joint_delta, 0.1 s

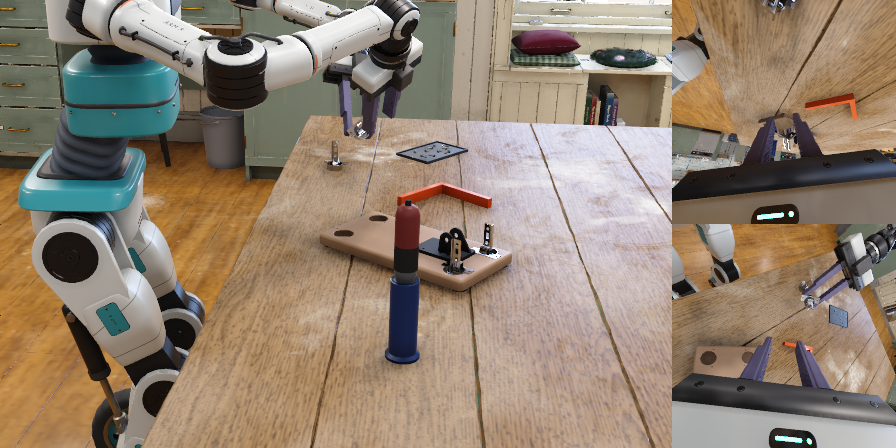R joints 71 47 -64 90 -74 78 -95, 508 -132 202, 0 60 -80, 73 54 41, 44. L joints 75 46 -89 90 -60 52 -46, 494 74 123, 0 -72 -70, 95 21 -21, 34. Torso joints 356. Base. Camera 300 -1710 619, 8 93 -36, 100 -8 1

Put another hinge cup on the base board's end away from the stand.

R499500500499500499500500 L443447547466533462401466 B500500500
